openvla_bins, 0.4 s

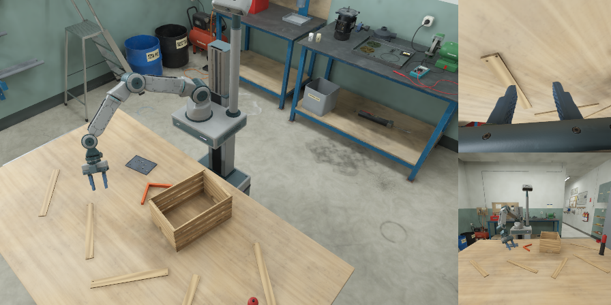R -621 165 1638, 16 97 16, 98 -18 8, 48. Base. Camera 1351, 2 -73 -68

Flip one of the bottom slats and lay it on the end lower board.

87 163 135 106 108 122 111 128 128 128
